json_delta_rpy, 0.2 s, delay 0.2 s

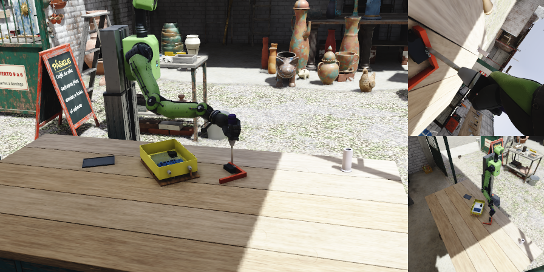R 638 -678 942, 29 -95 -14, 94 31 -15, 0, tips 37 65 102, 19 35 72, 6 34 71, -9 30 67. Base. Camera 794 -2315 1590, -16 92 -37, 99 16 -3

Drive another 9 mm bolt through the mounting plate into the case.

{"arm": {"index": {"index_x": 0.9, "index_y": 0.1, "index_z": 0.9}}}
